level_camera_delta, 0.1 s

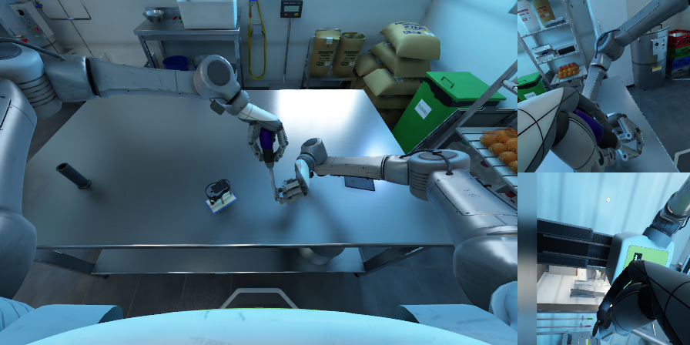R 53 526 305, -88 29 -39, 25 -41 -88, 0, tips 19 45 123, 20 56 123, 7 48 68, -11 46 61. L 26 393 359, 8 94 -34, -99 4 -13, 21, tips 16 -33 132, 27 -71 134, 7 -69 133, -12 -46 60. Base. Head 0 52. Camera 650, 0 79 61, 100 0 0

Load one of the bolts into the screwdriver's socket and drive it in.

R500500500t500507497i501493497m500500500r500500500 L498491503500500500485t492472488i497515495m500511495r500500500 B500500500
